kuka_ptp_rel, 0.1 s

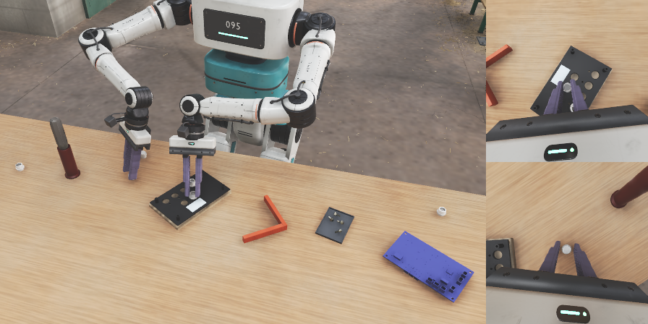R joints 74 40 -92 103 -121 83 -81, 493 -202 29, 23 -14 -96, -52 -85 0, 35. L joints 73 12 -94 94 -132 90 -74, 499 30 39, 41 15 -90, 35 -94 0, 19. Torso joints 338. Base. Camera 1254 525 893, -71 -31 -64, -41 91 1

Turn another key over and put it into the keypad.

R: PTP_REL {A1 -0.06, A2 0.01, A3 -0.12, A4 0.24, A5 -0.47, A6 -0.01, A7 0.35}
R: GRIP(0.2)
L: GRIP(0.0)
